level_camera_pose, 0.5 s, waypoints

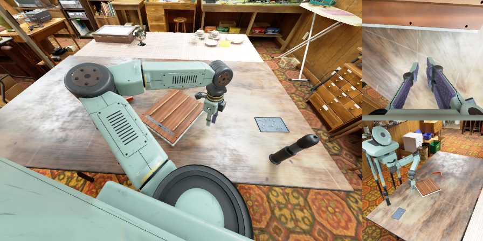R 141 476 349, 6 100 -7, 57 2 82, 19. Base. Head 19 53. Camera 1300, 0 80 60, 100 0 0
R535619337506600493557502582019 B500500500 E500500

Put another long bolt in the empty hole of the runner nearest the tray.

R584621339503600497553501585019
